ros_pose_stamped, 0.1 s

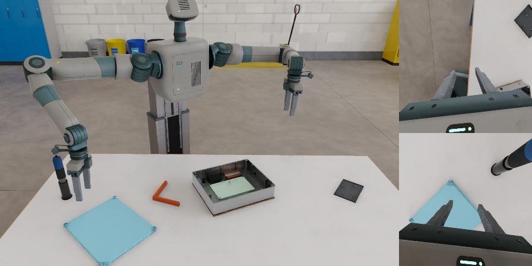R 297 -639 113, 2 -8 -100, -80 60 -6, 78. L 435 441 259, 0 0 -100, 91 -42 0, 60. Base. Camera 1389 -800 896, -73 50 -46, 57 82 -1
right_pose: {position: {x: 0.2974, y: -0.6389, z: 0.1135}, orientation: {x: 0.446, y: -0.894, z: 0.039, w: 0.007}}
right_gripper: {position: 0.0778}
left_pose: {position: {x: 0.4349, y: 0.4412, z: 0.2593}, orientation: {x: 0.842, y: 0.540, z: -0.001, w: 0.001}}
left_gripper: {position: 0.0601}
base: {forward: 0.0000, left: 0.0000, turn_left: 0.000}

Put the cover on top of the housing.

right_pose: {position: {x: 0.2761, y: -0.6299, z: 0.1187}, orientation: {x: 0.407, y: -0.914, z: 0.002, w: -0.007}}
left_pose: {position: {x: 0.4351, y: 0.4411, z: 0.2587}, orientation: {x: 0.842, y: 0.540, z: 0.000, w: 0.000}}
